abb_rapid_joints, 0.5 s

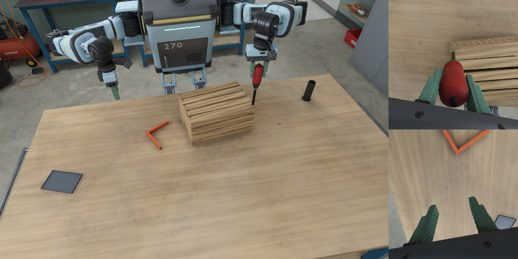R joints 120 66 -81 117 98 -101 -48, 430 -329 267, 0 0 -100, 99 16 0, 52. L joints 131 49 -88 98 102 -102 42, 503 267 328, 1 0 -100, -15 -99 0, 37. Torso joints 422. Base. Camera 1331 -89 931, -68 7 -73, 14 99 -4
T_ROB_R: MoveAbsJ [120.0,66.4,-81.5,116.9,97.7,-100.6,-47.9], vmax, fine, tool0;
T_ROB_R: g_MoveTo 51.7;
T_ROB_L: MoveAbsJ [131.1,48.6,-87.9,98.4,102.3,-102.0,42.1], vmax, fine, tool0;
T_ROB_L: g_MoveTo 37.1;
Set_torso [422.1];
Set_base [0.0,0.0,0.0];

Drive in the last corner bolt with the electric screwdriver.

T_ROB_R: MoveAbsJ [120.1,66.3,-81.5,116.9,97.6,-100.7,-47.8], vmax, fine, tool0;
T_ROB_L: MoveAbsJ [130.8,48.7,-88.0,98.4,102.4,-101.8,42.0], vmax, fine, tool0;
T_ROB_L: g_MoveTo 27.1;
Set_base [0.0,0.2,0.0];
